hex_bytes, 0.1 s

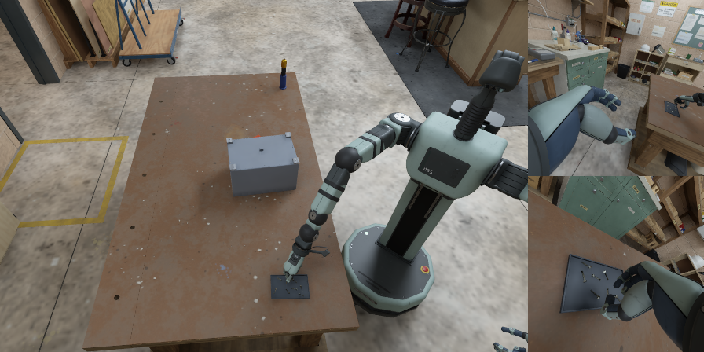R 114 1208 561, 0 100 1, -62 0 -78, 8, tips 14 24 91, 15 53 92, 5 36 62, -8 34 56. L 656 972 268, -62 50 60, 68 -2 73, 46, tips 13 -9 105, 20 -68 105, 5 -68 105, -9 -34 55. Base. Camera 1251, 0 75 67, 100 0 0

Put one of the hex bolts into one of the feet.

800800800800800800EB78027AA7F48087E27E98008008008008008008008008008008008006BF800800800800800800800800800800800800800800800
